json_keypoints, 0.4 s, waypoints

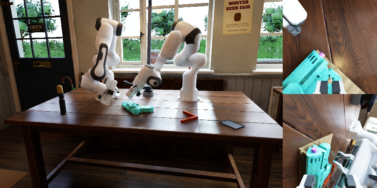R 366 -175 98, -46 75 -48, -45 27 85, 43. L 331 -76 83, -10 -55 -83, -99 17 1, 6. Camera 1712 312 474, -95 -21 -25, -21 98 -2
{"right": {"points": [421.2, -264.8, 155.2, 380.0, -183.6, 70.9, 351.5, -166.8, 124.8]}, "left": {"points": [343.0, -10.1, 182.2, 318.1, -73.7, 82.7, 343.9, -78.1, 82.5]}}

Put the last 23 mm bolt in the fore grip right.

{"right": {"points": [421.4, -264.8, 155.0, 380.3, -183.5, 70.7, 351.7, -166.7, 124.5]}, "left": {"points": [343.0, -9.9, 178.4, 321.1, -74.0, 78.9, 340.9, -77.4, 78.7]}}
